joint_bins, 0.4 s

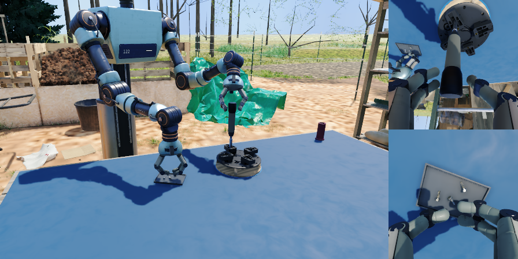R joints 25 -3 62 -3 -87 -52, 551 -213 789, 0 0 -100, 59 81 0, 11, tips 0 -14 130, 12 14 130, -12 13 131. L joints 28 -3 91 28 -94 -136, 622 97 1012, 35 -50 -79, 82 58 -1, 43, tips 0 31 145, 12 -30 146, -12 -30 147. Torso joints 796. Base. Camera 1229 -867 1289, -62 72 -32, 76 65 0

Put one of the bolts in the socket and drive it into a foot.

128 128 128 128 128 128 22 128 128 128 128 128 128 128 128 128 131 126 125 124 126 128 27 128 120 128 128 135 128 128 137 128 128 128 128 128
